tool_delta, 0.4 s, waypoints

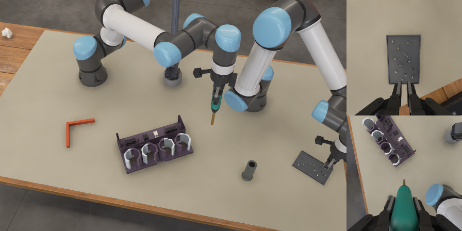R 166 900 743, 0 100 1, 27 -1 96, 36. L 646 1165 603, 0 100 0, 64 0 77, 10. Camera 2011, 0 81 59, 100 0 0

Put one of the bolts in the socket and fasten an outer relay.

R500500499500500500490 L535509505498497460499
